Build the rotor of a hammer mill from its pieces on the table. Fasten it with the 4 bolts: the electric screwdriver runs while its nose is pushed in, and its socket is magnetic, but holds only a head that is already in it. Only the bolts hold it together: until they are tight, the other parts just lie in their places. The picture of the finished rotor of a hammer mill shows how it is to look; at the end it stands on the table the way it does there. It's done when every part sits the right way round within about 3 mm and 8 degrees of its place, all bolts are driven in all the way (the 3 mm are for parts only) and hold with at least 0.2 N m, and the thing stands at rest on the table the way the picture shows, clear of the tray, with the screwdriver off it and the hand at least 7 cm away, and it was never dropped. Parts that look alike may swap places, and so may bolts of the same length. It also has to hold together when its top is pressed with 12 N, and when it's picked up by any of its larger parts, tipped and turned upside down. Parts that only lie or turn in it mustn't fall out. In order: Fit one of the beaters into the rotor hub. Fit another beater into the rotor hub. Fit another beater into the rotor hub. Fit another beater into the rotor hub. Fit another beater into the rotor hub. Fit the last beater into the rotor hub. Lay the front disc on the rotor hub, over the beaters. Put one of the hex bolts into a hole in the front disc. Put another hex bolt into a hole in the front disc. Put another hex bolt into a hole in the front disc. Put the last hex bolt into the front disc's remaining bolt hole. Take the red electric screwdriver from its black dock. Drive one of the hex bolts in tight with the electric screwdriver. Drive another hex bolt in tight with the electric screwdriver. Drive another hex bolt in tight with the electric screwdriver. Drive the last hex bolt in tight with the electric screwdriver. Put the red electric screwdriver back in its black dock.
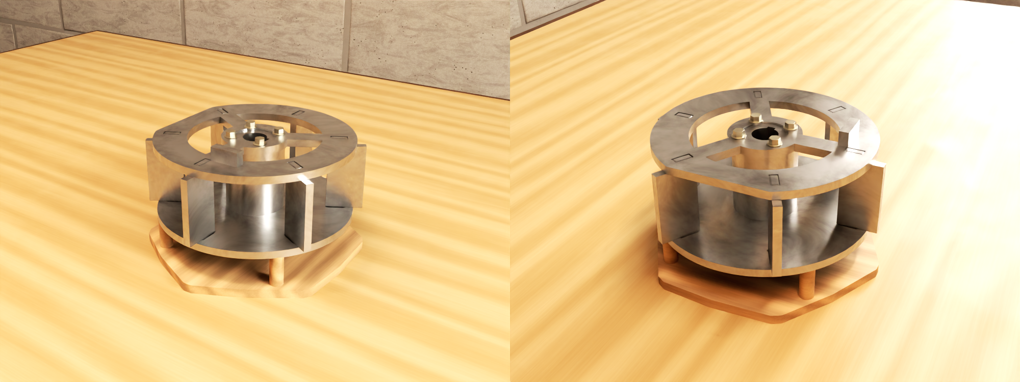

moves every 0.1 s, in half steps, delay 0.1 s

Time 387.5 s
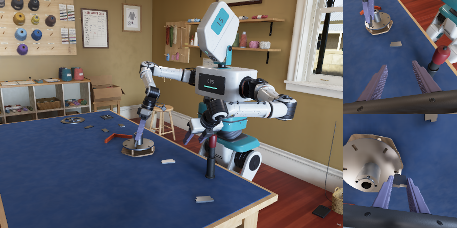C515 R457630605471595487495485401033e463543684 L525604532475570566593500536063e612560515

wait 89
R502502500
R502508500
R502510500
R500510500
R502506500
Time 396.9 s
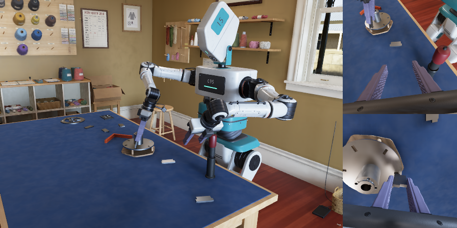C515 R457632605471595487495485401033e462544683 L525604532475570566593500536063e612560515

R506502503
R506502503
R503502505500500498500
R501502504505498493500
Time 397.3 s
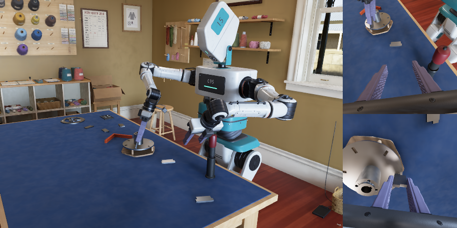C515 R457632605471595487495485401033e462544684 L525604532475570566593500536063e612560515

R500502502509498485500
R498502500511498482500
R496502499512498480500
R496502499514500480500
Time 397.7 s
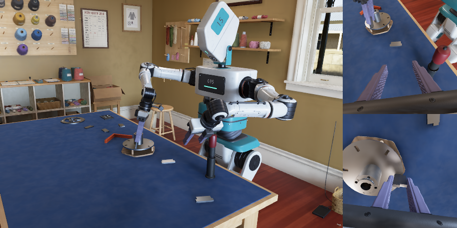C515 R456633605483598494495493400033e462545681 L525604532475570566593500536063e612560515

R494504499514500480500
R496504499509500483500
R498504500
R498506500502500498500
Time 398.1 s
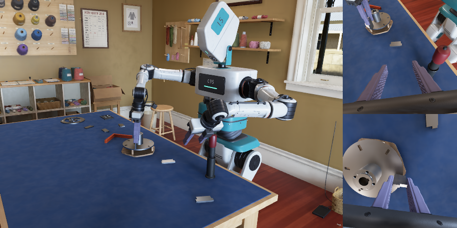C515 R455633604494600500495499400033e463547677 L525604532475570566593500536063e612560515

R498506500
R498504502
hold
hold
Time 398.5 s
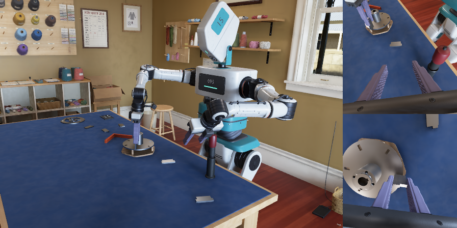C515 R455634604495600500495500400033e463547677 L525604532475570566593500536063e612560515

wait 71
L500500500500500500496
L497504504498502502500
L494508511493508505500
L486516524484516511506
L475526538475526516500
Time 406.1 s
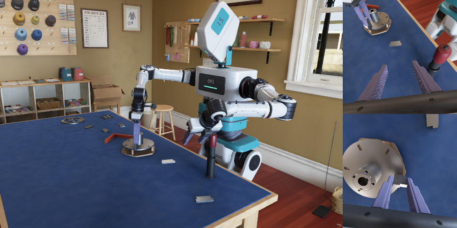C515 R455634604494600500495500400033e463547677 L523606535476573563595506530059e611560515

L469536553468538519500
L465544563464546522500
L464546567461550524500e457498503
L466546569462552522500
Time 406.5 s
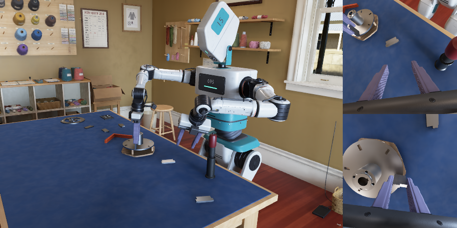C515 R455634604494600500495500400033e463547677 L516616548482585549597525492059e603561515

L464546571462554518500
L461546573463556514500
L460544570466558510500
L462542569466558506500e403494534
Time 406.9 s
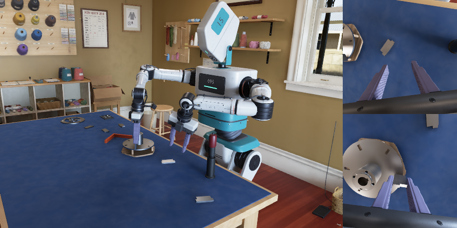C515 R455634604494600500495500400033e463547677 L507626564490595530579526445059e585562519

L462542567467560504500
L462542567469560503500
L467546563474556500500
L469548553476550498500
